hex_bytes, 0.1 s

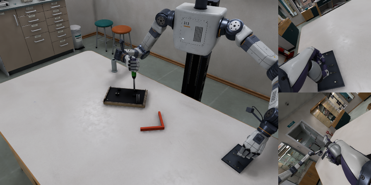R 26 601 1128, 95 -4 -31, -31 -3 -95, 0, tips 54 100 78, 23 34 62, 5 30 65, -11 33 71, -28 43 75. L 478 818 645, -18 97 17, 67 0 74, 1, tips 17 -35 106, 19 -59 108, 6 -44 74, -10 -40 66, -21 -39 60. Base. Camera 856, 0 59 81, 100 0 0

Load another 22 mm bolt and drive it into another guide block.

80080080B800800800FFF800800800800800800800800800800800800800800800800800800800800800FD2800800800800800800800800800800800800800800800800800800
